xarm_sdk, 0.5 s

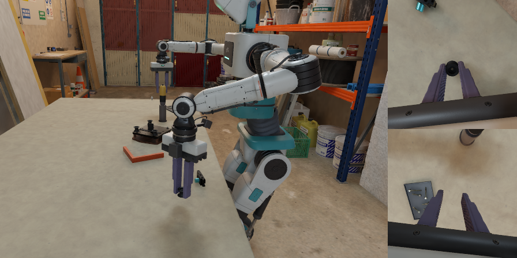R 442 -471 146, 0 0 -100, 97 24 0, 40. L 348 507 46, 1 0 -100, -72 69 -1, 26. Base. Camera 381 1245 491, -8 -94 -32, -100 7 4
right.set_servo_cartesian([441.6, -471.4, 146.0, 179.9, 0.1, 103.7])
right.set_gripper_position(267)
left.set_servo_cartesian([347.7, 506.7, 46.0, -179.7, 0.5, -133.7])
left.set_gripper_position(173)
base.move(0.0, 0.0, 0.0)

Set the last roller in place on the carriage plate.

right.set_servo_cartesian([441.6, -471.3, 146.0, 179.8, 0.0, 103.7])
left.set_servo_cartesian([358.5, 397.8, 62.7, -178.0, 0.1, -133.7])
left.set_gripper_position(107)
